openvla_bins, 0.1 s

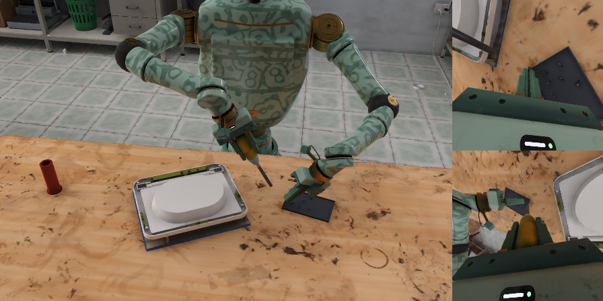R 66 4 1199, 49 73 48, -86 47 17, 33. L 192 143 1286, -57 59 57, 79 20 59, 2. Base. Camera 937, 0 -80 -60

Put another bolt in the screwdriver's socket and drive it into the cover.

128 128 128 128 128 128 0 125 127 127 142 111 119 0 128 128 128
